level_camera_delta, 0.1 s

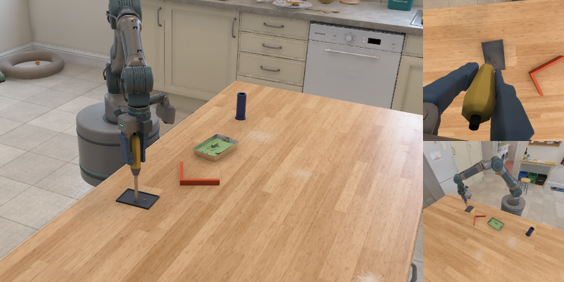R -193 758 1420, -2 100 1, 72 0 69, 30. Base. Camera 914, 1 44 90, 100 -3 0

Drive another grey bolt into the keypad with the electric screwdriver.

R496501503500493500490
